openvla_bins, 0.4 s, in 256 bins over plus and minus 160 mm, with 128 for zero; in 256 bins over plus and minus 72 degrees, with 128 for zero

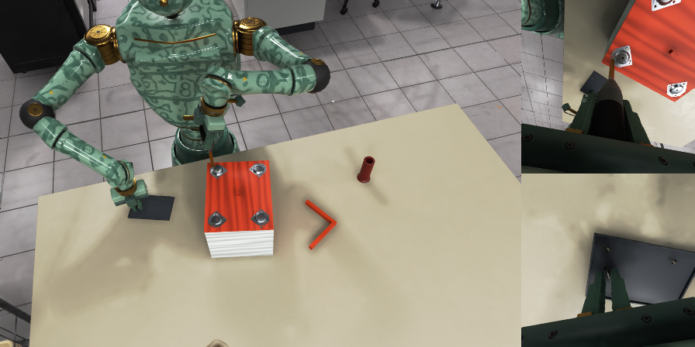R -436 119 1400, 2 57 82, 94 -29 18, 10. L -162 -98 1158, -26 63 73, 32 77 -55, 36. Base. Camera 1219, -2 -58 -82

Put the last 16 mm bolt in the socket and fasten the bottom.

128 128 128 128 128 128 23 127 128 130 128 128 128 61 128 128 128
